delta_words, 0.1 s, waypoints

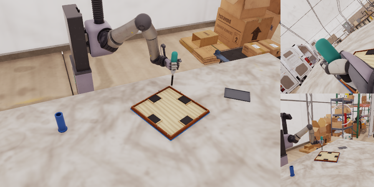R 238 716 1205, 97 -12 -23, -24 -9 -97, 0, tips 31 49 89, 16 28 64, 5 26 63, -8 23 59. Base. Camera 914, 0 61 79, 100 0 0

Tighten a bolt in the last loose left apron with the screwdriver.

R down 7 tipaway 0t498512493i500509478m500514484r500512483 B499500500
